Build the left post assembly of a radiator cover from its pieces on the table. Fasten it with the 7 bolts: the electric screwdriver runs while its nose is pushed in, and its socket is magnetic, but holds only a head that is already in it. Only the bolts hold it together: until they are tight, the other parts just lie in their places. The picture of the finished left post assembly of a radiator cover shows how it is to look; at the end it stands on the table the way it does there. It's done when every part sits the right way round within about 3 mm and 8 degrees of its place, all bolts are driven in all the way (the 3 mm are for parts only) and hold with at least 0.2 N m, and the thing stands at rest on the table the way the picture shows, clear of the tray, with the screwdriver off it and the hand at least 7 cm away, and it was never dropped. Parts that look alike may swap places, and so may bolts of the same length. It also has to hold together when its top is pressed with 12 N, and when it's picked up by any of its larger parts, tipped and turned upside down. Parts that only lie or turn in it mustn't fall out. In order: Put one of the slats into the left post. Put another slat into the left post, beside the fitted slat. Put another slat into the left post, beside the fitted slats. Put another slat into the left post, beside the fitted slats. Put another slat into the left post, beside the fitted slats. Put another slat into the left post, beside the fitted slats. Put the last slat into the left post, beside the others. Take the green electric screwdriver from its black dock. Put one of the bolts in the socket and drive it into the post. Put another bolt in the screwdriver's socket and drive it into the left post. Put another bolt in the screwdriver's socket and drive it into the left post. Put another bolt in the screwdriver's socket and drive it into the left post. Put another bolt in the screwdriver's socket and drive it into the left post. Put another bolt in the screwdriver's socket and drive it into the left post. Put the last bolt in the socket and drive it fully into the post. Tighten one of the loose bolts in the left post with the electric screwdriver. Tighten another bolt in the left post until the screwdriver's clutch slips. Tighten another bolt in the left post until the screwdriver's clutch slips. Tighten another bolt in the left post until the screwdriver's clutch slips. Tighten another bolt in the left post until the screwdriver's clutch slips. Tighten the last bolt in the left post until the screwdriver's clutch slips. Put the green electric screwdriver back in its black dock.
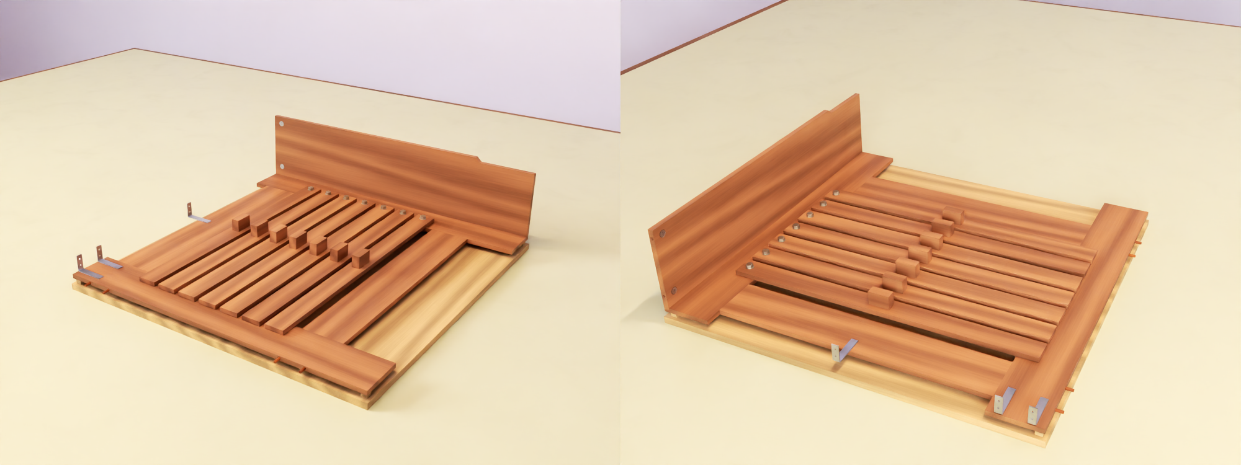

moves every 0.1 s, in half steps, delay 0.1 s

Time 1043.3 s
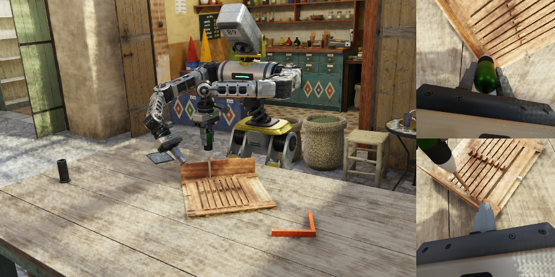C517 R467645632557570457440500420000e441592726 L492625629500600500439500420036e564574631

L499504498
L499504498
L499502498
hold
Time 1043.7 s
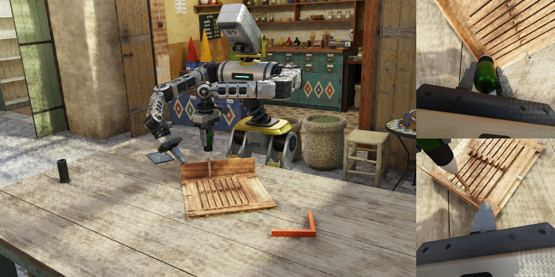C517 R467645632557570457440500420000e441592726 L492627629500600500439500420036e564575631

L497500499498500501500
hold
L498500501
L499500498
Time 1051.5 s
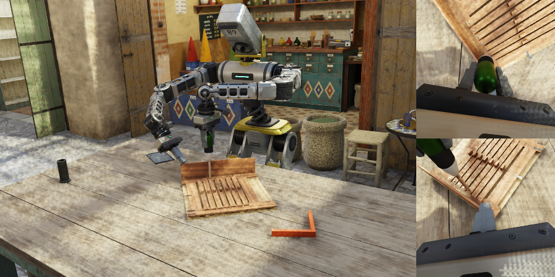C517 R467645632557570457440500420000e441592726 L493628630499600500439499420036e565576631

hold
L499502498
L496502498
hold
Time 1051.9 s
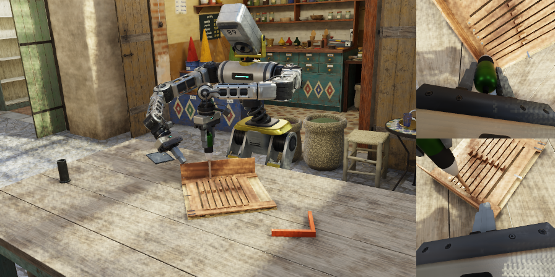C517 R467645632557570457440500420000e441592726 L492628629499600500439500420036e565576631

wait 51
L499504498
L499508498
L499510498
L499510498
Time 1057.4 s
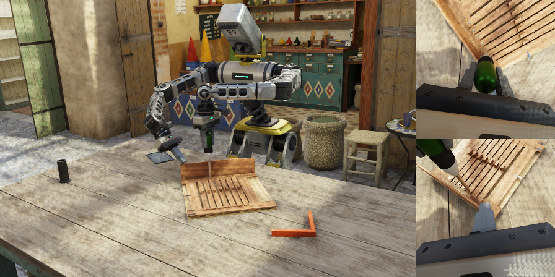C517 R467645632557570457440500420000e441592726 L492628629500600500439500420036e564576631

L499510498
L501512497
L501512497
L499512498
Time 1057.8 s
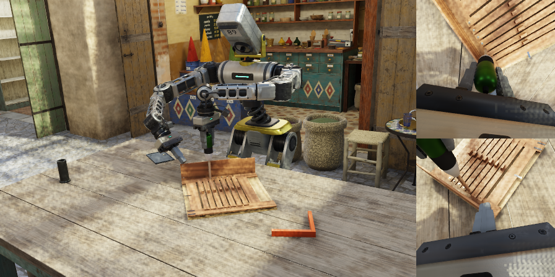C517 R467645632557570457440499420000e441592726 L492629629500600500439500420036e564576631

hold
hold
hold
hold
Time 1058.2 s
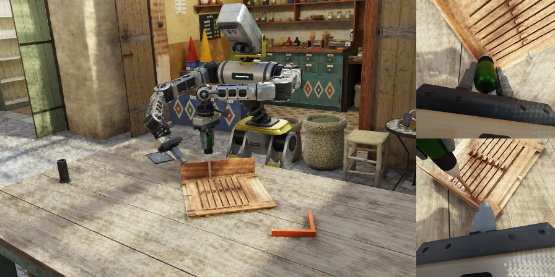C517 R467645632557570457440499420000e441592726 L492629630500600500439500420036e564576631

hold
hold
hold
hold
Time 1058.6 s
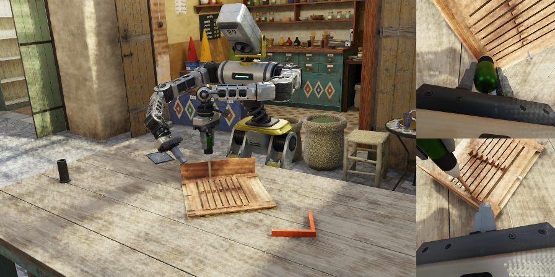C517 R467645632557570457440500420000e441592726 L492629630500600500439500420036e564576631

hold
hold
hold
hold
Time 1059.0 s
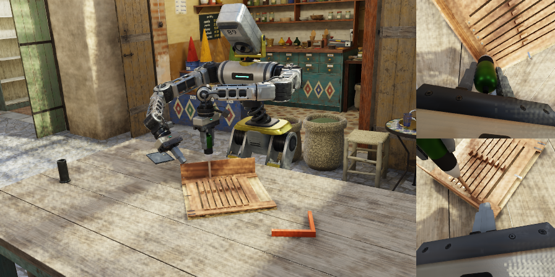C517 R467645632557570457440500420000e441592726 L492629630500600500439500420036e564576631

hold
L501506497
L501504497
L501502497
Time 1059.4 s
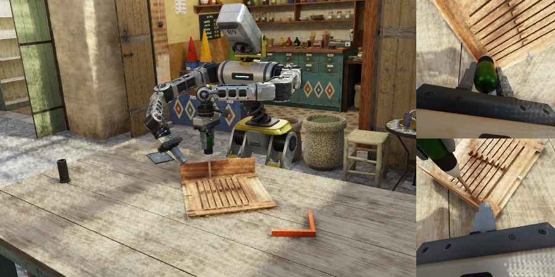C517 R467645632557570457440500420000e441592726 L492629629500600500439500420036e564576631

L499500498
hold
hold
hold
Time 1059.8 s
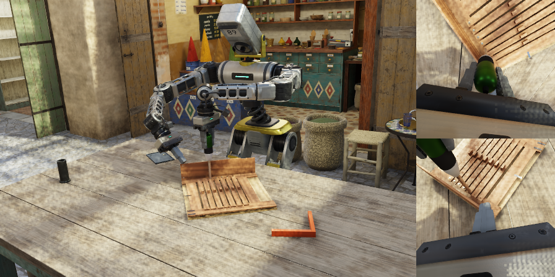C517 R467645632557570457440500420000e441592726 L492629629500600500439500420036e564576631

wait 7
L501502497
L501492497
L501482497
L502470499
L503466501
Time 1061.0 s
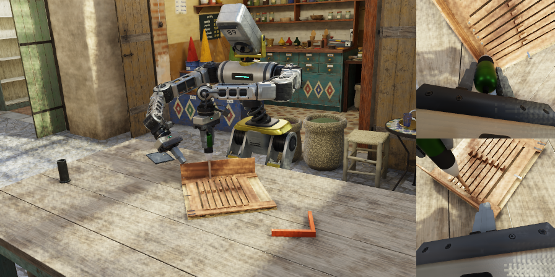C517 R467645632557570457440500420000e441592726 L492628629500600500439500420036e565576631

L501478502
hold
hold
hold
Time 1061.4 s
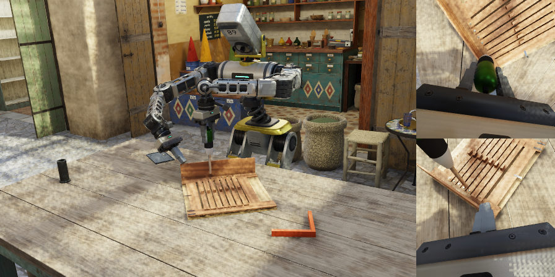C517 R467645632557570457440500420000e441592726 L493623629500600499440499420036e565574631

hold
hold
hold
hold
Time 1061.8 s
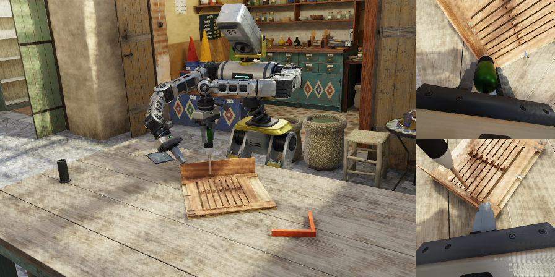C517 R467645632557570457440500420000e441592726 L493623629500600499439499420036e565574631

hold
hold
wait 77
R499498503
R498476504
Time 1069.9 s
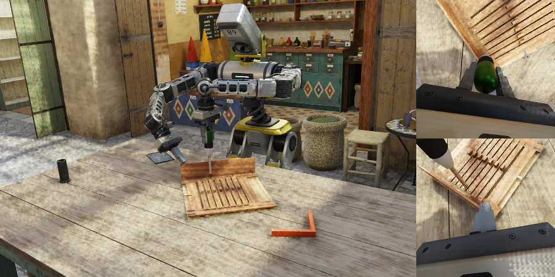C517 R467645632557570457440500420000e441592726 L493623629500600499439499420036e565574631

R491464515502508503500
R478482543508528509500
R469506570514544515514
R468518587517552515507
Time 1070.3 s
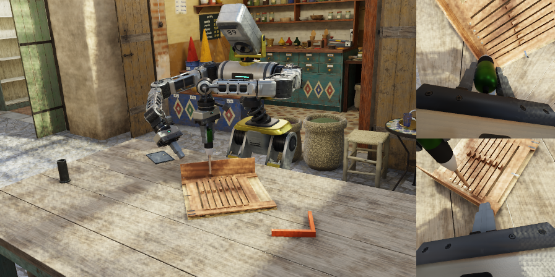C517 R465641636550573454432500426000e435587733 L493623629500600500439499420036e565574631

R470522593519556511500
R471524595523558509504
R469524596524558508505
R469528599523558506500
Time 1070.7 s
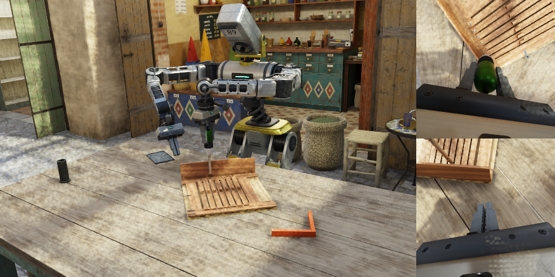C517 R458645656522584450408500460006e428573749 L493623629500600500439499420036e565574631

R468530602524560504500
R468530602527560502500e496492541
R469528599528558499503 Le502494499
R470530598526558495500e494522547
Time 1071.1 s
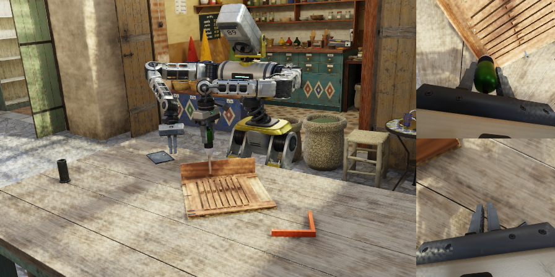C517 R451651679499592462400500503008e427569759 L493623629500600499439499420036e565574631

R470534598525560494500
R471534602525560491500
R475522597524556489504
R479520592520552487500
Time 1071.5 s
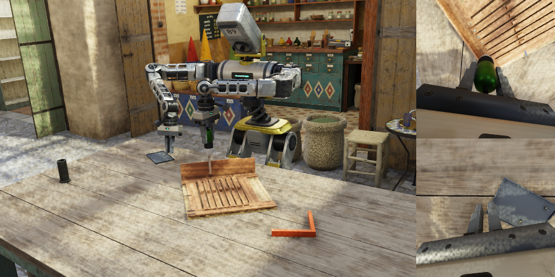C517 R444658700491598482412501547011e426573771 L493623629500600499439499420036e565573631

R480518580516546487500e507522559
R484516563512536490500
R488512548509528492500
R494506535506520494500
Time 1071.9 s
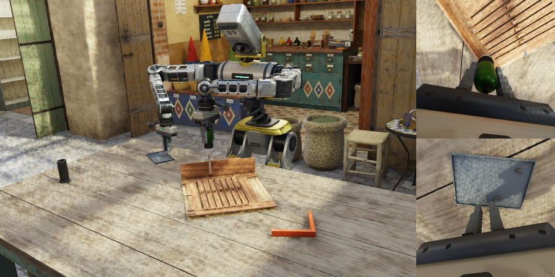C517 R440662718497600496433501574015e427576784 L493623629500600499439499420036e565574631

R498504523505512497500
R499500510
hold
hold
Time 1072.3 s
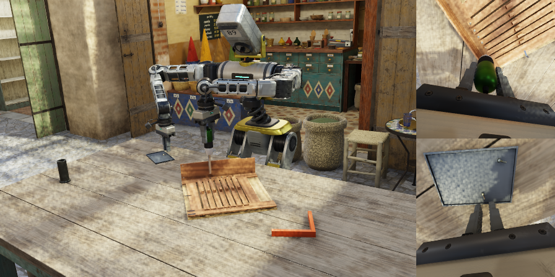C517 R439663723500600500441500581015e428577787 L493623629500600499439499420036e565574631

hold
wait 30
R496504498499504498505
R489512490499512498500
R487516487500516500503
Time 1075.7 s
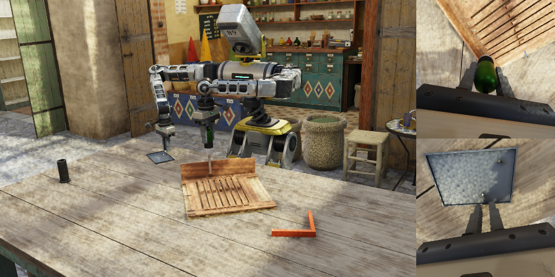C517 R439663723500600500442500581015e428577787 L493623629500600499439499420036e565574631

R488514489500516500500
R493514493500510500500
R498514497
R500510500
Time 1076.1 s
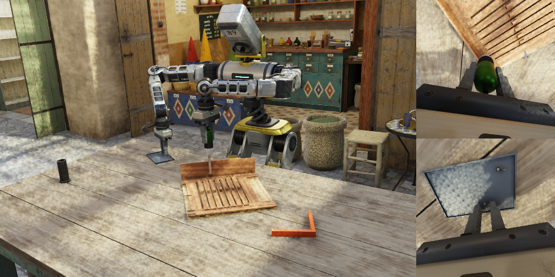C517 R436667721500600500451500587018e427578784 L493623629500600499439499420036e565574631

hold
R500502500500500500489
hold
hold
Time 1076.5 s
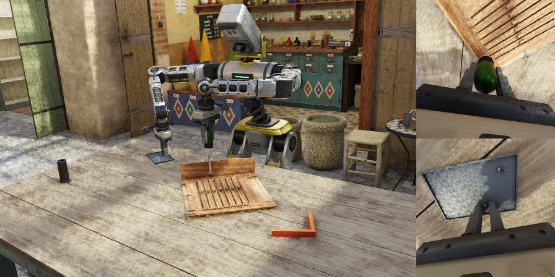C517 R436668721500600500451500587006e427578783 L493623629500600499439499420036e565574631

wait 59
R500500500
R496494498500492500500
R491486497500482500500
R488490496498474501500
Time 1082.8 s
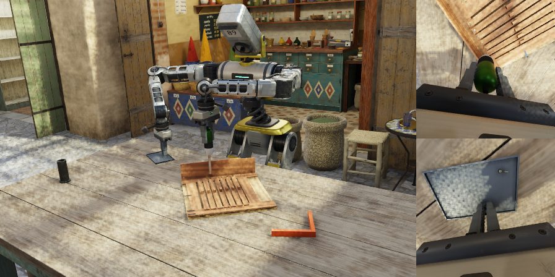C517 R436667720500600500447500585006e427578783 L493623629500600499439499420036e565574631

R486500497498470501500
R490506499500480500500
R497510499
R501508502
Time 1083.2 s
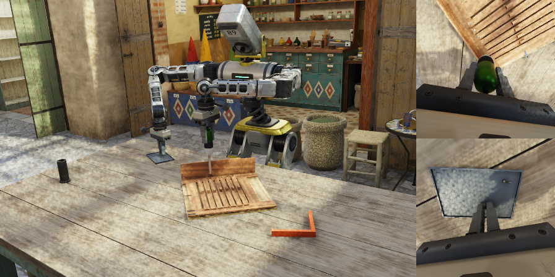C517 R433667720500600500434500575006e427578783 L493623629500600499439499420036e565574631

hold
hold
hold
hold
R500500500500500500505
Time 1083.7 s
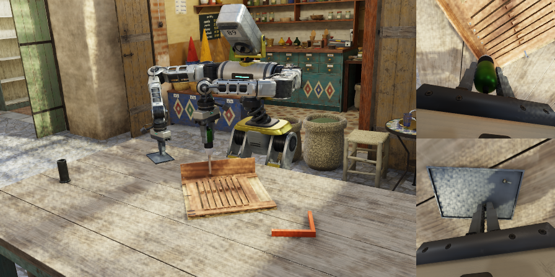C517 R433668720500600500434500575006e427578783 L493623629500600499439499420036e565574631

hold
hold
hold
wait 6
R501492502500500500504
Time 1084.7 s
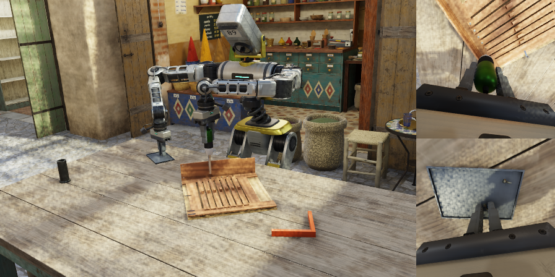C517 R433668720500600500434500575011e427578783 L493623629500600499439499420036e565574631

R504480507
R509476511
R513482513
R511492510
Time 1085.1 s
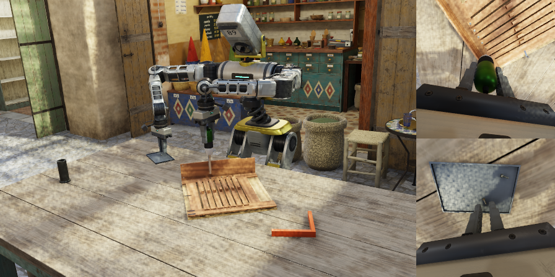C517 R435664721500600499434500575015e428577786 L493623629500600499439499420036e565574631

R506498506
hold
hold
hold
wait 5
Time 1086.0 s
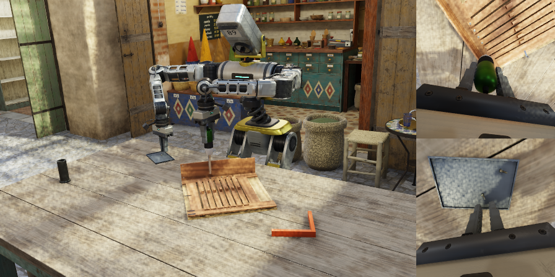C517 R436663722500600500434500575015e428577787 L493623629500600499439499420036e565574631

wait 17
R499504498500494500495
R493512497500472500500e498496489
R491520497500460500500
R493522497500474500500
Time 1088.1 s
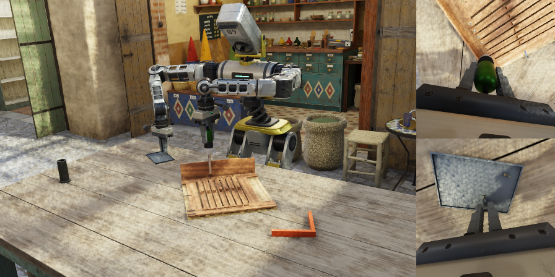C517 R435665722500600500424500566010e428577786 L493623629500600499439499420036e565573631

R499518498500492500490
R499508498
hold
hold
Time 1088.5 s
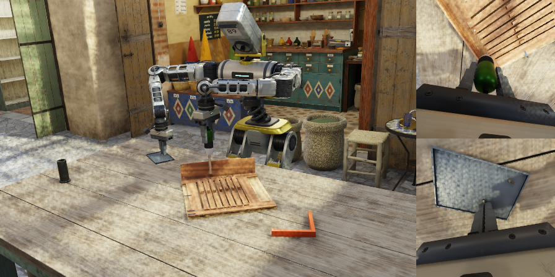C517 R435667721500600500420500560002e428578784 L493623629500600499439499420036e565573631

hold
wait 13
R497498499 L500492500
R492480495498498501500 L500470500
R480466487495490503500 L500444500
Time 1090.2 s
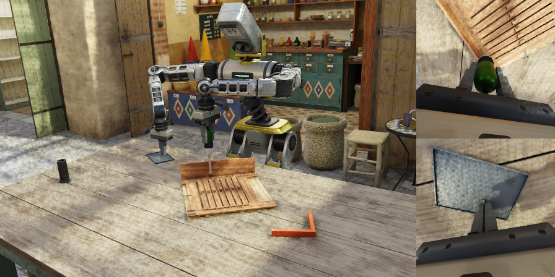C517 R434667721500600500420500560002e428578784 L493623629500600499439499420036e565573631

R454472470488474508500 L499424503
R431486452482458509500 L491418515502500503500
R418490446478452510500 L472428542508500509500e483466511
R416490444475448509500 L456448569511500514500
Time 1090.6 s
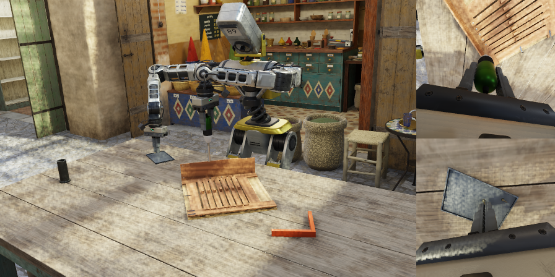C517 R425662715497600491410501543002e428576785 L492608631499600500440499420036e564567632

R423488447471444507500e498500489 L451474586514500517500
R438488452470442505500 L450494592515500519500
R461488466468440502500 L452502591515500519500
R486490483467438497500 L450504589515500519500
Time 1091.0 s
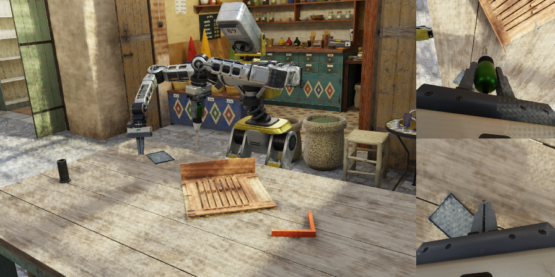C517 R409659703500595470400501503002e427577783 L482601648486599510440499420036e559565634

R513488501468436495500 L447498591516500521500
R540488517470436491500 L445496592516500521500e470512517
R564488537472438487500e509512537 L447496591515500519500
R579488544476442485500 L449496590515500519500
